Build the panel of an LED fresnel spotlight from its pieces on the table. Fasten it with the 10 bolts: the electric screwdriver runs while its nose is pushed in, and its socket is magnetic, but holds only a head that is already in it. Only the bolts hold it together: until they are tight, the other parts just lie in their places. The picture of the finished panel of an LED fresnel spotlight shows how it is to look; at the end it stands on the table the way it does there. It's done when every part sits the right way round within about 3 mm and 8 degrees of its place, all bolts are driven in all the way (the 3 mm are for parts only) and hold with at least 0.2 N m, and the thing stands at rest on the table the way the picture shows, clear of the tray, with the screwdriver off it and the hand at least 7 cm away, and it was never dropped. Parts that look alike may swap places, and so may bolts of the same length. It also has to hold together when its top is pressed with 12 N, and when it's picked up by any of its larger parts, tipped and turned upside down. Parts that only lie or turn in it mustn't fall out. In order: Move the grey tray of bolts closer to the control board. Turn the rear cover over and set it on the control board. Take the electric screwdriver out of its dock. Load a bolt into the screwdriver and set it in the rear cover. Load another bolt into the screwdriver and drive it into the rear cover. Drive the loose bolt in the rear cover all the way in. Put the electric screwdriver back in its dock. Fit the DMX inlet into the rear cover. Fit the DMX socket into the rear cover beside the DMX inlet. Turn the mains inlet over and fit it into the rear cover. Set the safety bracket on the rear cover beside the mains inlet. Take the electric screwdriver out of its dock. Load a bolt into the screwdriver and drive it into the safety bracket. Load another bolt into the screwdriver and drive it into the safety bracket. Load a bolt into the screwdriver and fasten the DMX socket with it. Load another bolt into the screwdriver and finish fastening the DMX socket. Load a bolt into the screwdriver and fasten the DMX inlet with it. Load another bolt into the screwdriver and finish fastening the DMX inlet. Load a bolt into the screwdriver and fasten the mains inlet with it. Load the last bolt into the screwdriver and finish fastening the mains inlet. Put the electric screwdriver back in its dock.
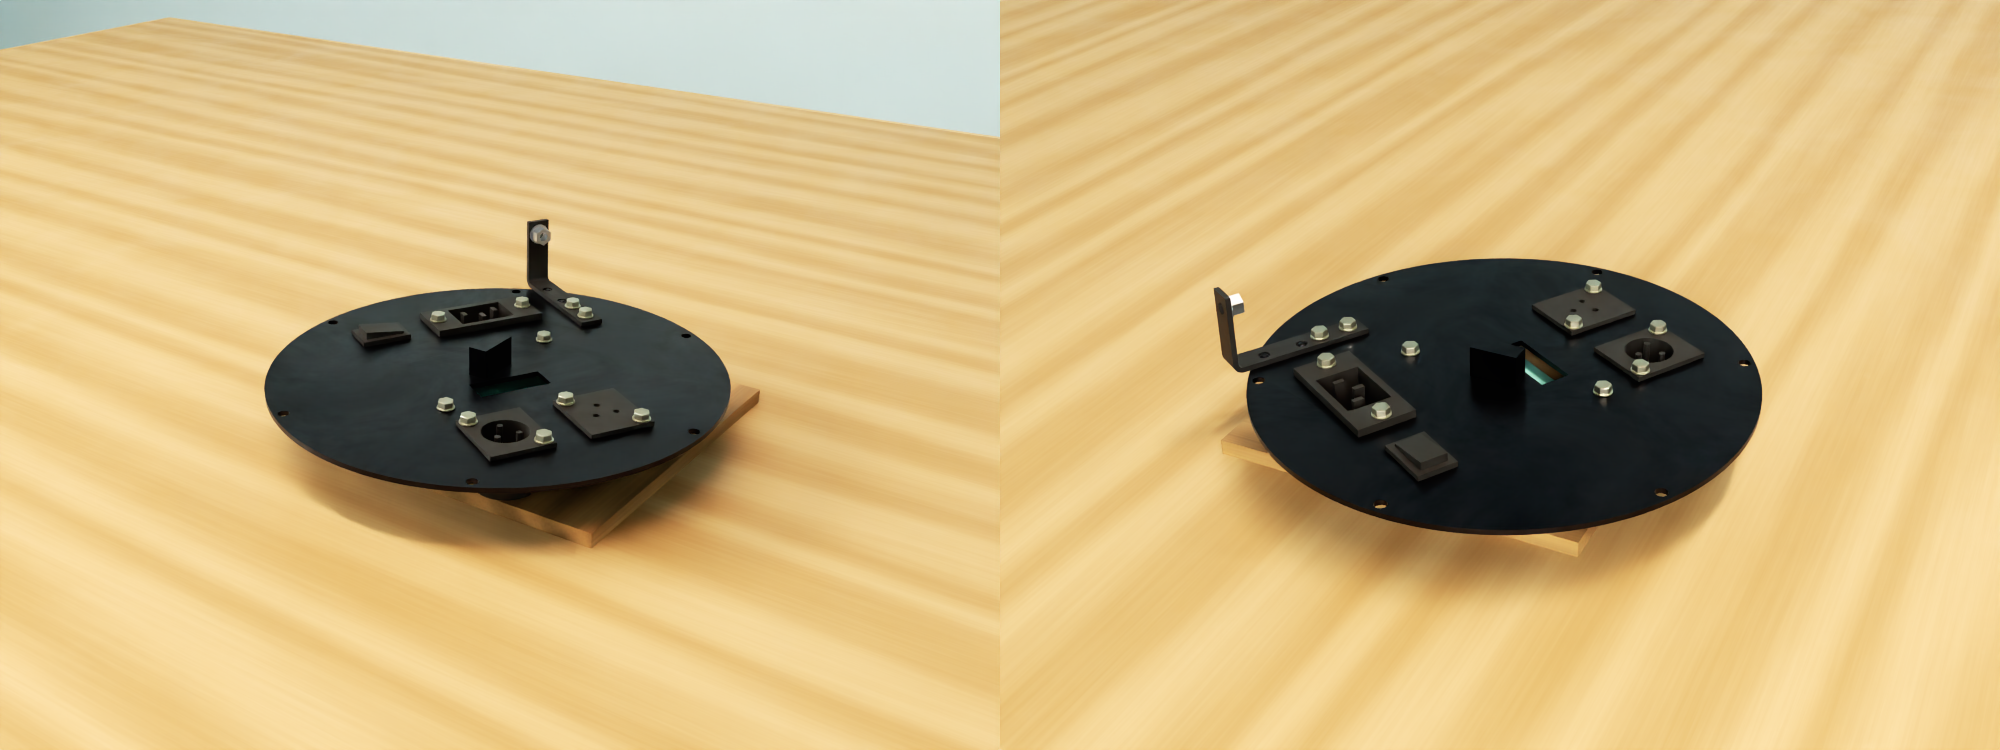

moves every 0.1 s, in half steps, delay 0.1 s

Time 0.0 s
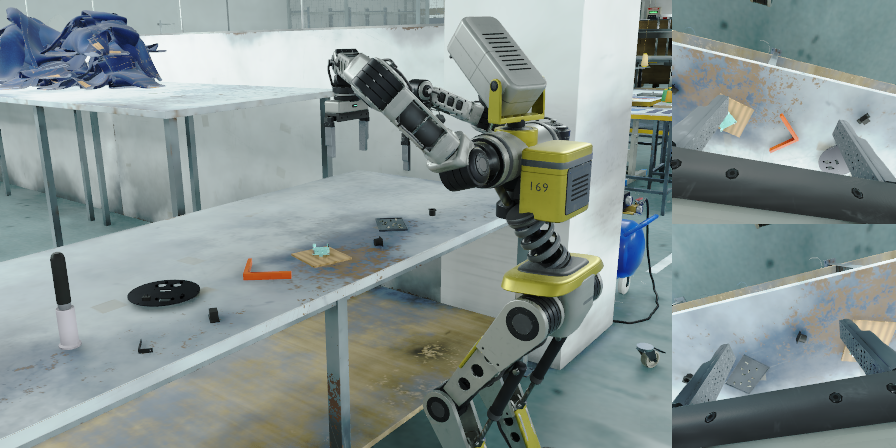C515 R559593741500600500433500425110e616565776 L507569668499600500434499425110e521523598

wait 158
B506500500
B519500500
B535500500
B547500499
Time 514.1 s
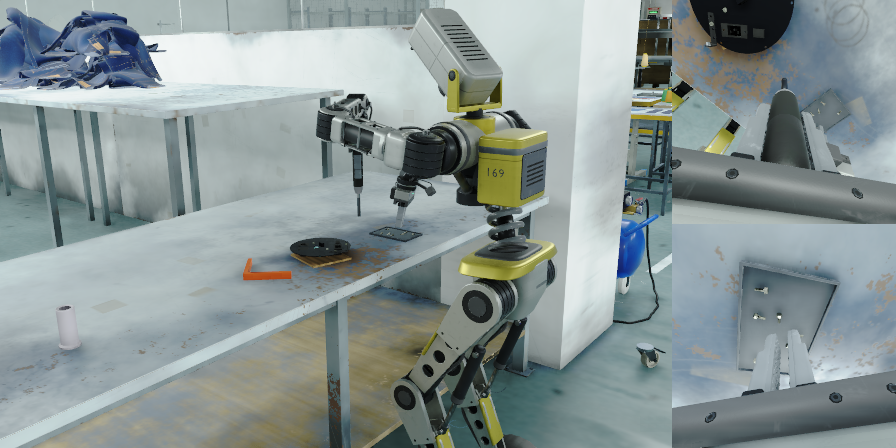C515 R549651786482598505471500404010e630599790 L516604762501600501514499599030e498554692

hold
hold
R500500500
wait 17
R500500500500502500503
R502506500500510500500
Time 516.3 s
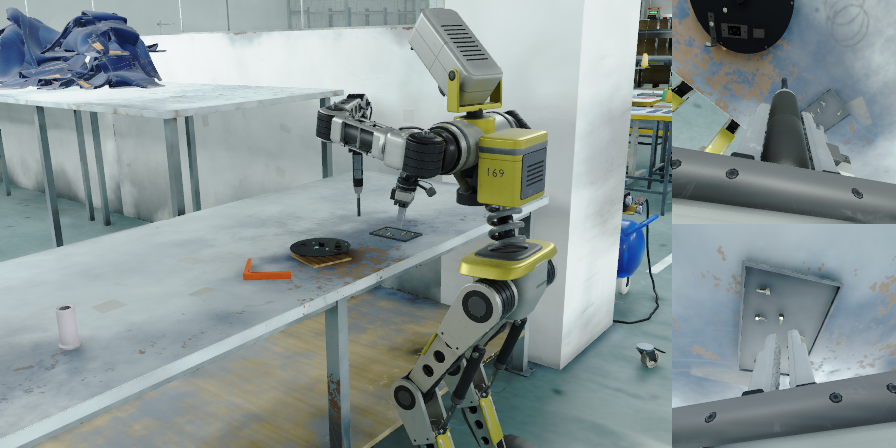C515 R549652786482598506471500404010e630599790 L516604762501600501514499599030e498554692

R502512500500520498496
R500518502500532498500
R500524502500538500500
R500522502500530502500
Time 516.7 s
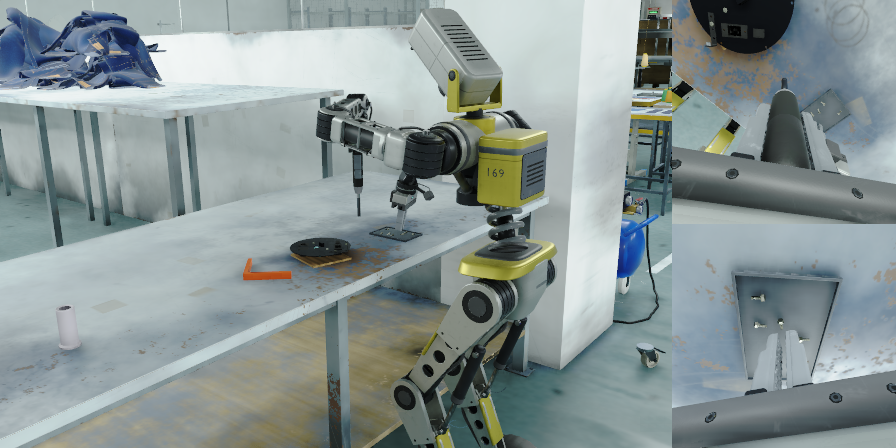C515 R549655786484598509454501411006e629600789 L516604762501600501514499599030e498554692

R502516502500518502500
R502510500
R500506500500502500493
hold
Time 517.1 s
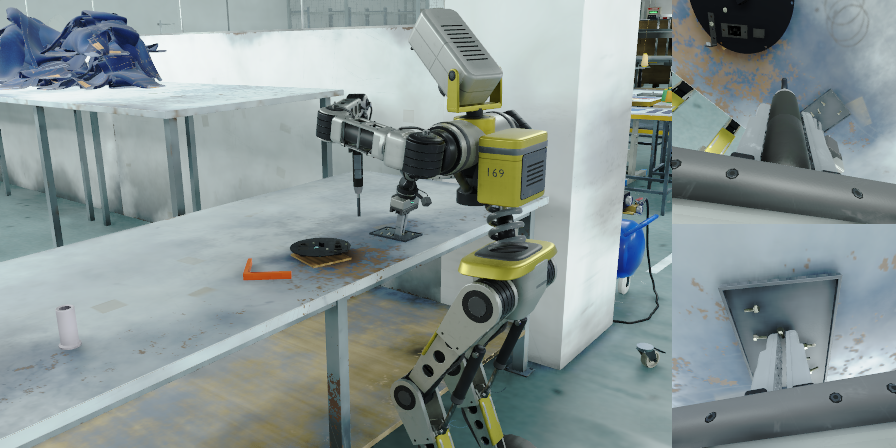C515 R549658786484598511444500417002e629603788 L516604762501600501514499599030e498554692

hold
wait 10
R500496500
R500488498498502500500e502502498
R495476495493510505500
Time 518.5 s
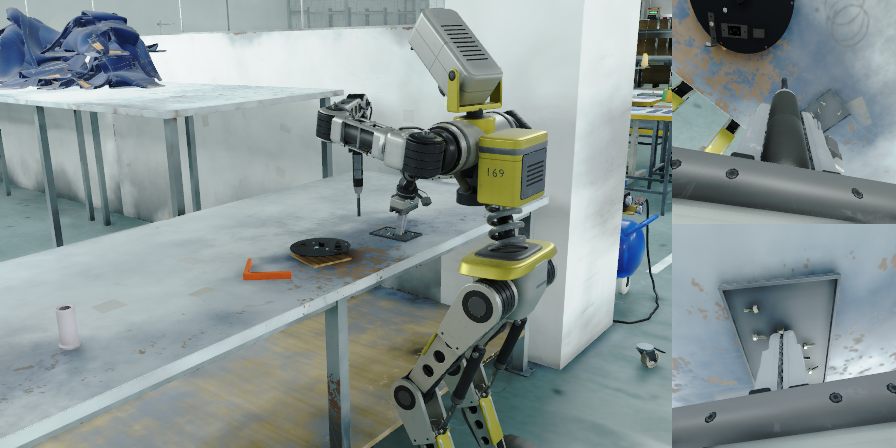C515 R549657786484598510443500418002e629603788 L516604762501600501514499599030e498554692

R489468491487518511500
R479466487476532515500
R472466485463544520500
R466468478453552521500
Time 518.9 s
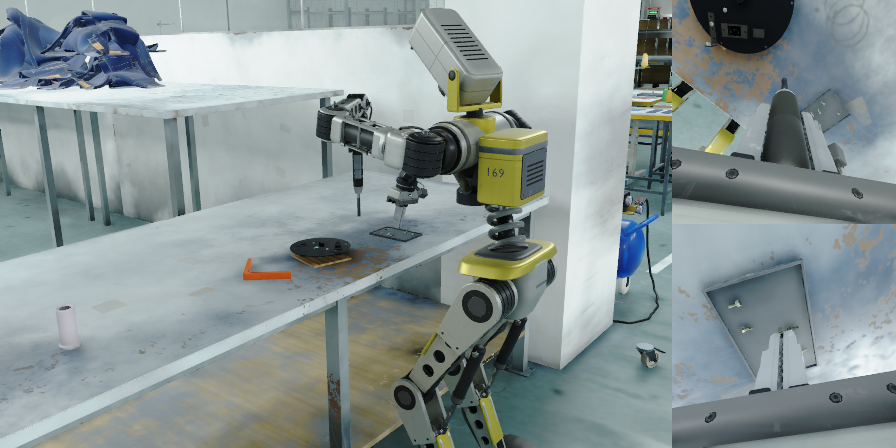C515 R545651784477597501430483431002e630602788 L516604762501600501514499599030e498554692

R463472475447556520500
R463478473444558517500
R463482475440556513500
R463486473437552509500
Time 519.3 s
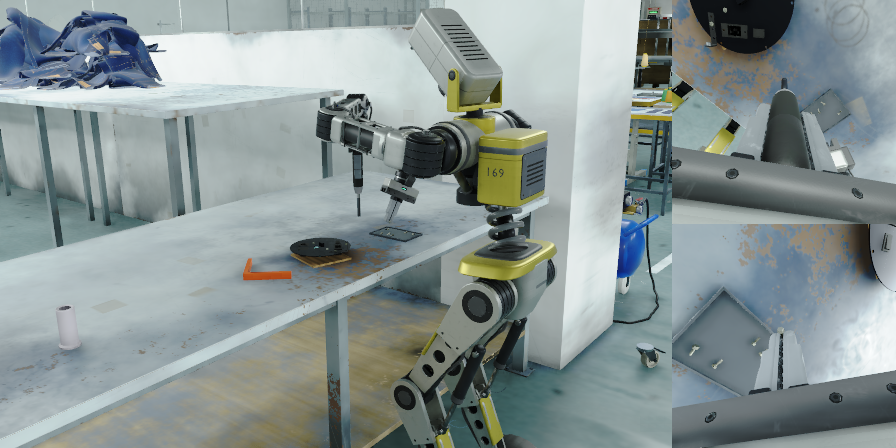C515 R537644778456586473413452486002e632606785 L516604762501600501514499599030e498554692

R463488473433548504500
R465492476432546500500
R467498476430542496500e485538472
R467502476429538492500
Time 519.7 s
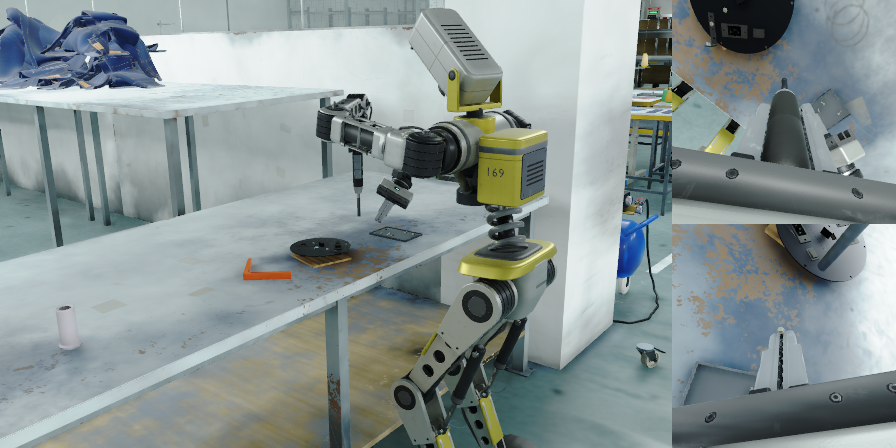C515 R529643773443566451418459541002e630613781 L516604762501600501514499599030e498554692

R466504478429532490500
R467506476439524489500
R465504474451518490500
R467504472466512494500
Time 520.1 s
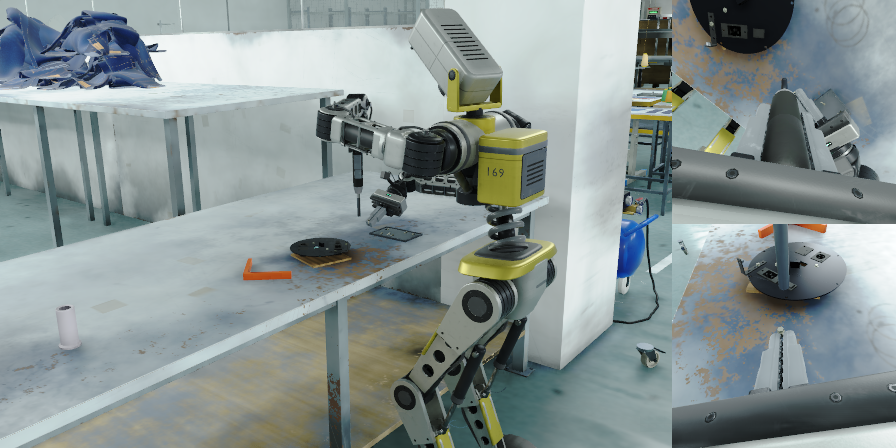C515 R522644768437546438426489567002e625619776 L516604762501600501514499599030e498554692

R473504473480506496500
R480502480
R488500486498502500500
R495500493500500500500
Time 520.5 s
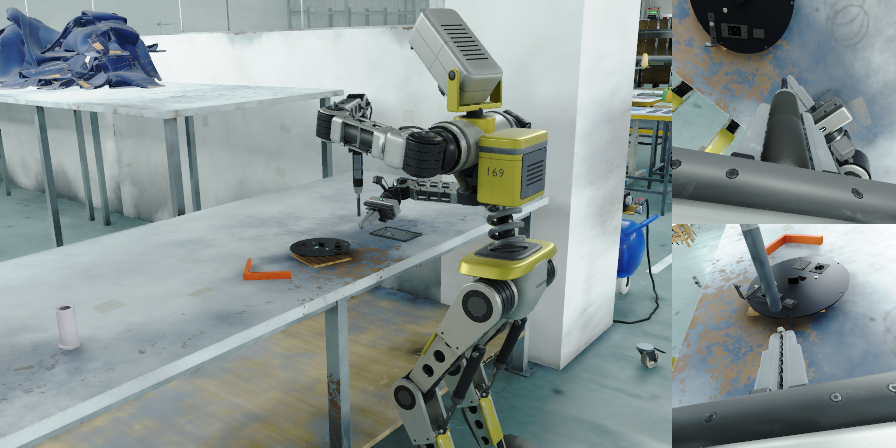C515 R516644763435539435429500571002e620622773 L516604762501600501514499599030e498554692

hold
hold
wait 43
L502502500
L502508502
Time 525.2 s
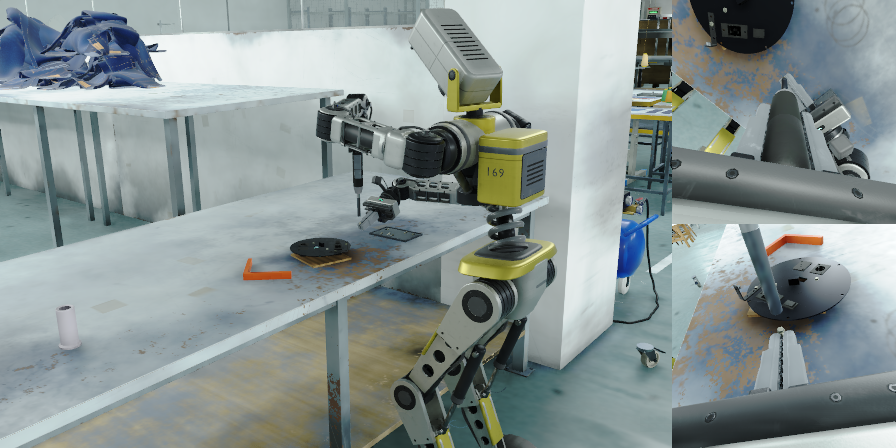C515 R516644762435540435429500571002e620622773 L516604762501600501514499599030e498554692

L502514502
L500516502
L500516502
L500512502
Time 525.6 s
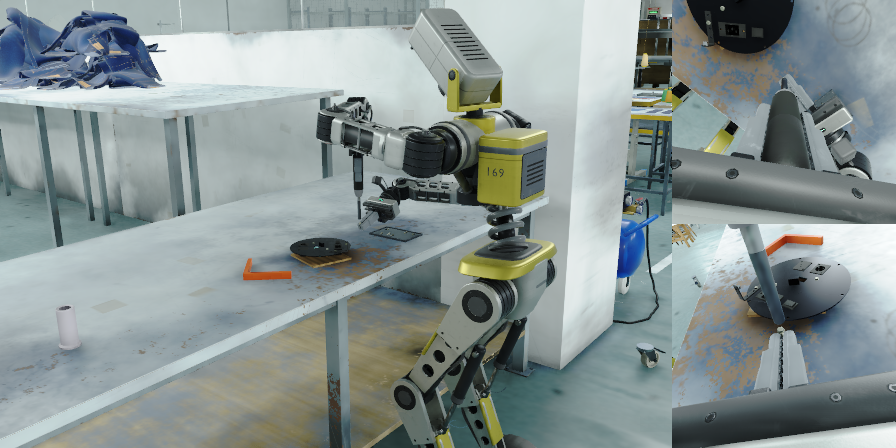C515 R516644762435540435429500571002e620622773 L516607762501600501514499599030e498556692

L500508500
L500504498
L500502498
hold
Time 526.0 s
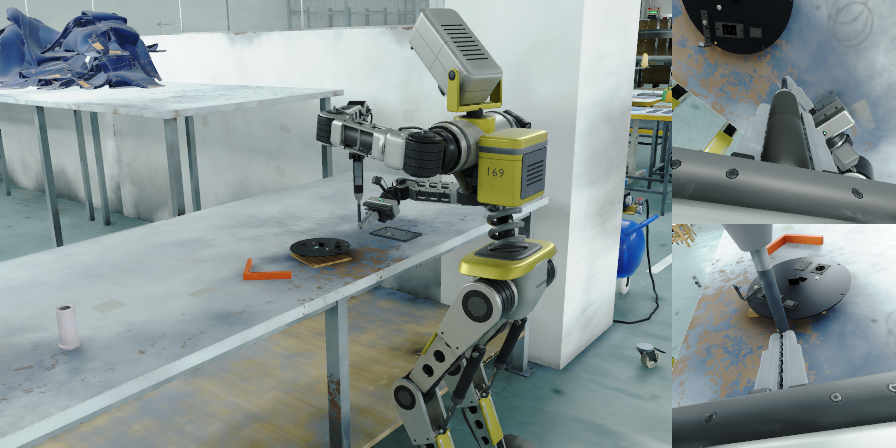C515 R516644762435540435429500570002e620622773 L516609763501600501514499599030e498557692

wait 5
L502500500
L504500496
L505500495
L505500495
